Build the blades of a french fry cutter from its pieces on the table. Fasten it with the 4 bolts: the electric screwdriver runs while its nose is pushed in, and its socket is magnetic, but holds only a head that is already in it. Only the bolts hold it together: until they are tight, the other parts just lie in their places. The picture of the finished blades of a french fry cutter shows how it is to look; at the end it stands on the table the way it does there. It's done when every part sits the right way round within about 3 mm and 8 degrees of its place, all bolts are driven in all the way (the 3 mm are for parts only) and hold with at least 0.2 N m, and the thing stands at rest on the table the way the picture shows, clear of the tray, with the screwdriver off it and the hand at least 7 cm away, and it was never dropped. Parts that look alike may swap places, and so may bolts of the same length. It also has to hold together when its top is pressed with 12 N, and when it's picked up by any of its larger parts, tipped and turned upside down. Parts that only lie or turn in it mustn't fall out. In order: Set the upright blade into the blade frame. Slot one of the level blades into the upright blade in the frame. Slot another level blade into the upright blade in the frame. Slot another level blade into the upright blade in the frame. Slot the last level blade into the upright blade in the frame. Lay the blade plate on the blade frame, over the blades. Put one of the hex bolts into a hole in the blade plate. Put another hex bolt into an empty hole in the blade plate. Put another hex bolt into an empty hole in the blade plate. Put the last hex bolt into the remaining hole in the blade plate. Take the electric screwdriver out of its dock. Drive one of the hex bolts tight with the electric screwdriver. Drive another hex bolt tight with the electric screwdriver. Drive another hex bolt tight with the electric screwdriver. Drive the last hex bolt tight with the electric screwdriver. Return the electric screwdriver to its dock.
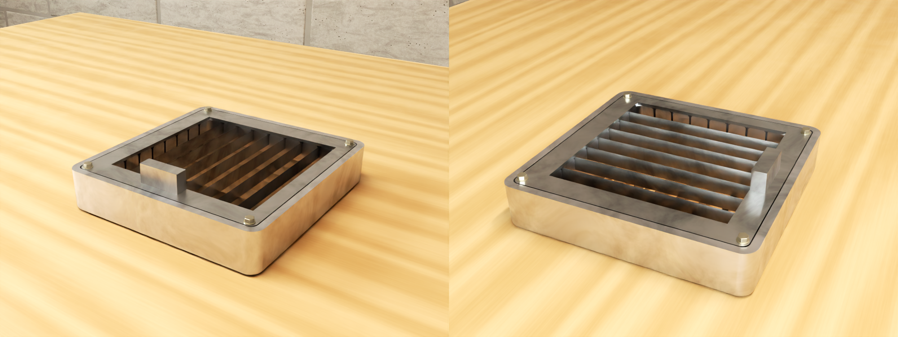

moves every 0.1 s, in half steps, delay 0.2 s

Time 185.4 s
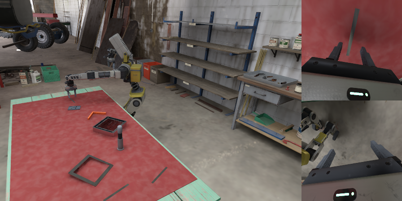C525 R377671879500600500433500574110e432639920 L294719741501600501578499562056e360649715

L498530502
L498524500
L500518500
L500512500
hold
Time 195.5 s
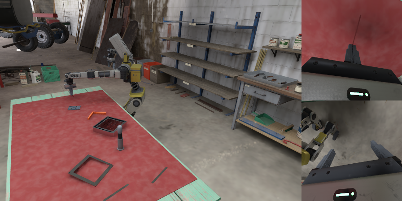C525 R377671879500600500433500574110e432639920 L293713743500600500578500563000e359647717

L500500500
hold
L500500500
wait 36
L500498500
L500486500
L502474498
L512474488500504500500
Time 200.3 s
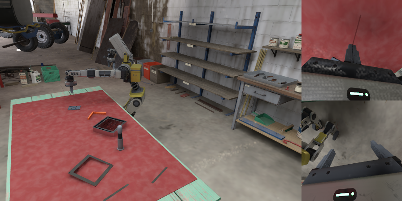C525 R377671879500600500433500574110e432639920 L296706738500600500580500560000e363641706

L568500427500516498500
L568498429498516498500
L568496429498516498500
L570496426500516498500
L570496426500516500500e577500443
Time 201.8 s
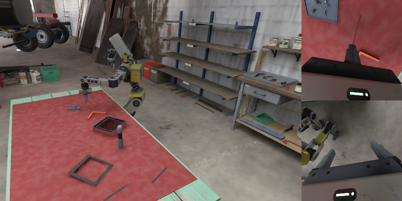C525 R377671879500600500433500574110e432639920 L353703678498600497598503517000e424647661

L564504427498516498500
L564504427500516498500
L564504427498516498500e559520514
L564506427498516500500
L566508429498516500500
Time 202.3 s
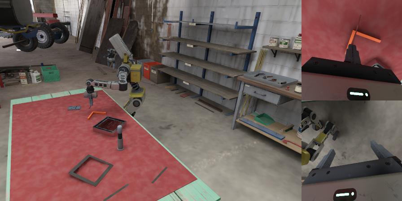C525 R377671879500600500433500574110e432639920 L371704658498600496600502502000e444654662

L568508429498516498500
L568508429498518498500e541512515
L570510428498518498500
L570508428498516498500
L568508427498516500500e523502512
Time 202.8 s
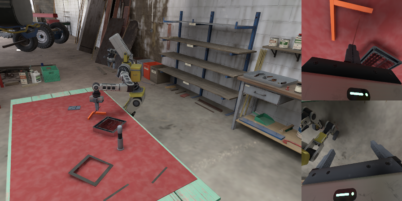C525 R377671879500600500433500574110e432639920 L389706639498600495599502486000e458657666

L568510427498516500500
L566508429498516498500
L566506429498516498500e504500501
L563504432498516498500
L558504439498514498500
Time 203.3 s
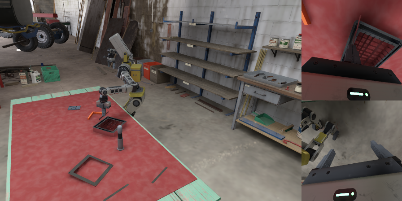C525 R377671879500600500433500574110e432639920 L408708619497600494596501471000e464658669

L544508451496512499500
L528516466498508500500
L515524483
L503526495
L500518498498500498500
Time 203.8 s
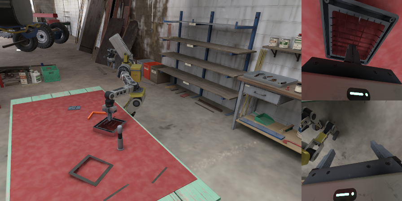C525 R377671879500600500433500574110e432639920 L422710604497600493592500460000e463657668

L500506500
Le500508502
hold
hold
hold
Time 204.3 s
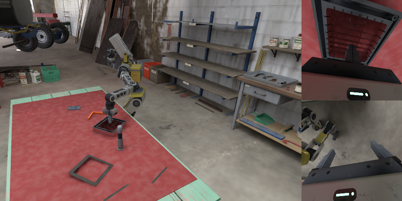C525 R377671879500600500433500574110e432639920 L423714603497600493592499460000e462658668

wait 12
L500502500
L500508500
L500512500502500502500
L500510498
hold
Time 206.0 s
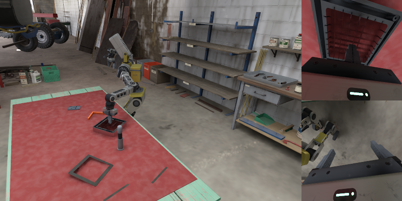C525 R377671879500600500433500574110e432639920 L423715603497600493592500460000e462659668

L500502500
L502504500
L500504500
L498504500
L500504500
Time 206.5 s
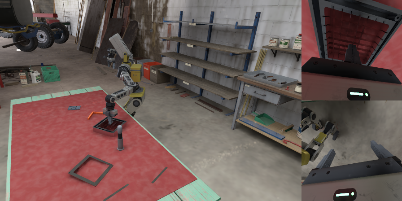C525 R377671879500600500433500574110e432639920 L423717603497600494592500460000e462659668

L502506500
L502506502
L502506502
L500504502
L500504502
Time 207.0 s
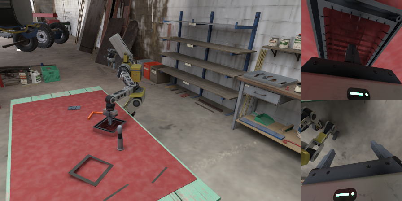C525 R377671879500600500433500574110e432639920 L423718603497600494592501460000e462660668

L500506502502502498500
L502506502
L502504502504500499500
L502504502
L500504502504500497500
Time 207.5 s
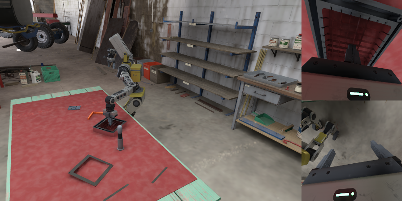C525 R377671879500600500433500574110e432639920 L423719603497600495591500459000e461660668

L500504502504500497500
L500506500504500497500
L500506500506500497500
L500506500
L502506500504500499500
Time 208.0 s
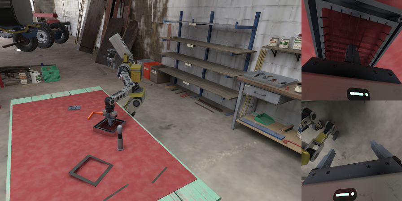C525 R377671879500600500433500574110e432639920 L423721603499600498591500460000e459659667

L502506498
L502506498
hold
hold
hold
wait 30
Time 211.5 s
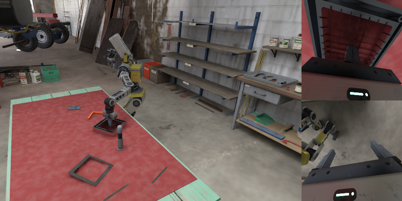C525 R377671879500600500433500574110e432639920 L423721603500600501591501460000e457659666

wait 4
L502508500500500498514
L502508500500500498510
hold
hold
L500504500
hold
hold
L500496500
L500482500
L498462500
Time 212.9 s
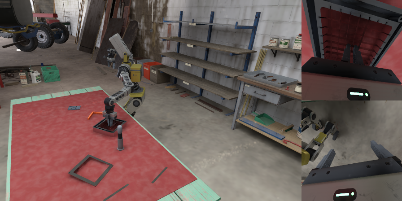C525 R377671879500600500433500574110e432639920 L423722603500600500591500460010e457659666

L498446500500500500540e504490499
L498448500500500500540
L500460500500500500540
L500476500500500500510
hold
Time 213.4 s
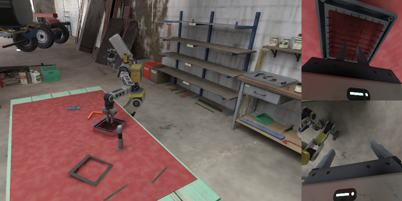C525 R377671879500600500433500574110e432639920 L423712603500600500592500460046e458657666

L500498500
hold
hold
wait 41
R500500500500500500460
R497506494500506500460 L500490500500496500500
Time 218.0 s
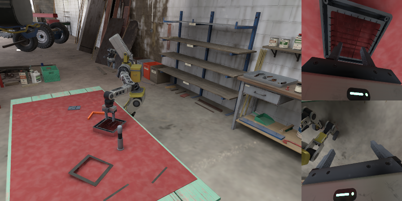C525 R377671879500600500433500574110e432639920 L423708603500600500592500460056e458655666

R494514487500514500463 L500474500500490500500
R487522476500526500500 L497460507500482500500
R481530465500536500500 L497454515500476500500
R474538456500546500500 L486462533500472500500
R468546449500552500500 L473478554500468500500
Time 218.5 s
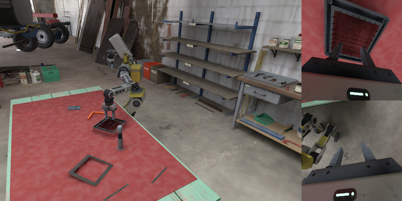C525 R375674876500600500442500581055e430638920 L423703604500600500594500467056e458654666

R466548447500556500500e446468483 L464488570500464500500
R468548447500558500500 L457492579502462500500e529492513
R470548448500558502500e441478476 L455494587502462502500e526480511
R470548448498558502500 L454494592502462500500
R473542452498552502500 L454494592502460502500
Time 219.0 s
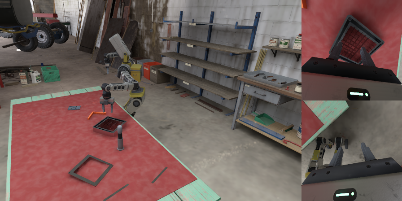C525 R367686863501600501487499599055e416631916 L415697619500600500600500497056e466653669

R478538457500544500500 L453500590502460502500
R482526469500534500500 L453498588502460500500
R488516480498522500500 L453496586502460500500e491486494
R494508489498512502500 L451496586500458502500
L451500586500456502500
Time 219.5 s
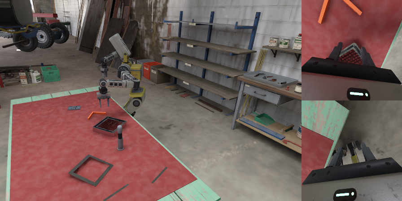C525 R361697851501600501531499595055e401628908 L403696643500600500594500534056e469650671

R500502500500500500500 L451502588502456500500
L451504588502456500500
L451504588502456502500e451502478
Re502494498 L451506588500454502500
R500498500 L453504588500454500500
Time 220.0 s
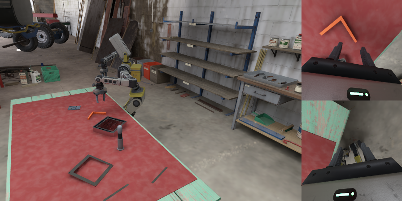C525 R360698849500600500536500593055e400628908 L390695667500600500573500568056e461647667

L455504587502454500500
L455506587502452500500
L455508587500452500500
L458506583500458500500
L463504574500462502500
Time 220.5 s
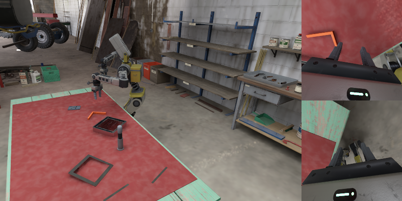C525 R360698849500600500536500593055e400627907 L377697691500600500538500593056e442646661

L471502554500470502500
L482502536500480500500
L491500518502488500500
L497500507
hold
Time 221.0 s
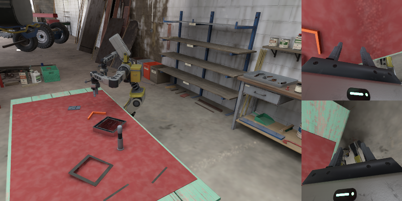C525 R360698849500600500536500593055e400627907 L368698709500600499507501600056e422647661

hold
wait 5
R498500498 L500500498 B500500503
R497500494500498500500 L503500495 B499500508
R494500491500496500500 L508500490500498500500 B498500514
R492500487500496500500 L514500489500496500500 B498500519
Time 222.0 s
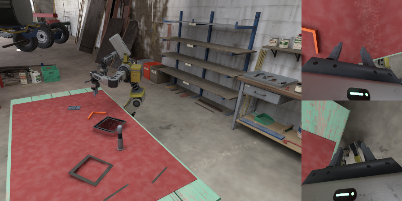C525 R359698849500600500536500593055e400627907 L368698709500600500505500600056e422647661

R491500485500496500500 L514500489500494500500 B498500524
R491500485500496500500 L512500488 B497500529
R493498485500496500500 L512500488500496500500 B496500533
R493500485500496500500 L514500489500496500500 B496500538
R494500487500494500500 L515500491500496500500 B496500543
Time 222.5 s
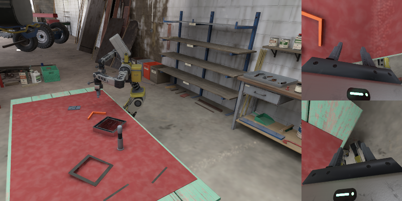C525 R354698839500600500525500597055e388627900 L379698700500600500494500600056e438646660

R494500487 L515500491500496500500 B495500547
R495500485500496500500 L515500491500496500500 B494499551
R496500487500496500500 L513500494500496500500 B494499556
R498500486500496500500 L513500494500496500500 B494500560
R498500486500496500500 L513500494500496500500 B494500563
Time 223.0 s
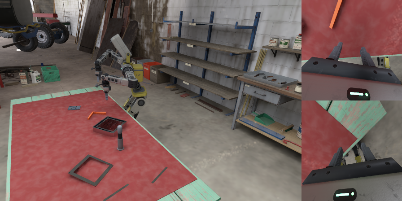C525 R349698821500600500506500600055e371626885 L399698689500600500476500597056e469646661

R499500486 L513500494500496500500 B493500566
R498500490500498500500 L512500498e513508506 B493499569
R500500490500496500500 L512500498500496500500 B493499572
R500498490 L512500498 B492499575
R502498489498498500500 L512500498500498500500 B492500578
